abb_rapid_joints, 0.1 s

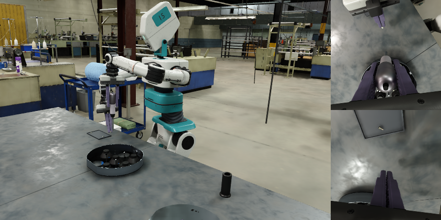R joints 70 28 -86 103 -104 66 -11, 424 14 832, 3 39 -92, -100 10 1, 2. L joints 100 33 -83 101 -80 100 -32, 441 121 1027, 2 0 -100, -98 20 -2, 36. Torso joints 357. Base. Camera 932 1531 1409, -49 -83 -27, -86 50 3
T_ROB_R: MoveAbsJ [69.9,28.4,-86.1,102.9,-103.6,65.5,-11.2], vmax, fine, tool0;
T_ROB_R: g_MoveTo 2.2;
T_ROB_L: MoveAbsJ [99.8,32.8,-83.3,100.9,-79.7,100.1,-31.7], vmax, fine, tool0;
T_ROB_L: g_MoveTo 35.6;
Set_torso [356.7];
Set_base [0.0,0.0,0.0];

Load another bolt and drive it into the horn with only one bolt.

T_ROB_R: MoveAbsJ [62.5,29.9,-80.6,96.5,-89.4,55.6,-40.0], vmax, fine, tool0;
T_ROB_R: g_MoveTo 4.9;
T_ROB_L: MoveAbsJ [102.3,31.5,-83.9,102.3,-77.1,99.9,-28.8], vmax, fine, tool0;
T_ROB_L: g_MoveTo 0.4;
Set_torso [353.4];
Set_base [-0.1,0.1,0.0];
